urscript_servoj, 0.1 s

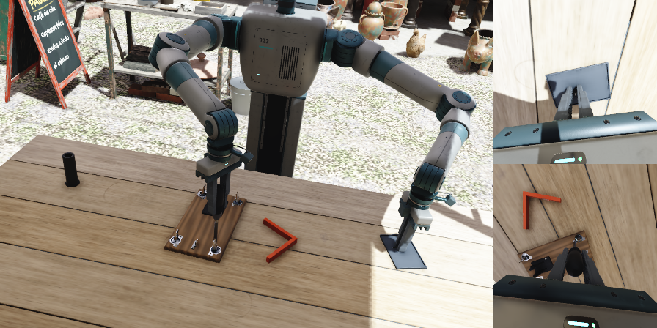R joints 99 10 -113 61 -72 75 -11, 749 -63 164, 1 1 -100, 85 -53 0, 33. L joints 68 63 -84 86 83 -74 -53, 596 494 16, 2 -5 -100, 97 24 0, 12. Torso joints 689. Base. Camera 1760 149 982, -83 -12 -54, -19 98 8
servoj([1.7219, 0.1791, -1.9637, 1.0642, -1.2592, 1.3157, -0.1939]) # right
rq_move(190) # right
servoj([1.1848, 1.1027, -1.4600, 1.5039, 1.4565, -1.2856, -0.9324]) # left
rq_move(230) # left
set_torso([0.689])
set_base([0.000, 0.000, 0.0000])

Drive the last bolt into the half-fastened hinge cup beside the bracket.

servoj([1.7216, 0.1799, -1.9628, 1.0641, -1.2586, 1.3147, -0.1945]) # right
rq_move(210) # right
servoj([1.1846, 1.1005, -1.4602, 1.5035, 1.4551, -1.2845, -0.9308]) # left
set_base([0.000, 0.000, -0.0002])
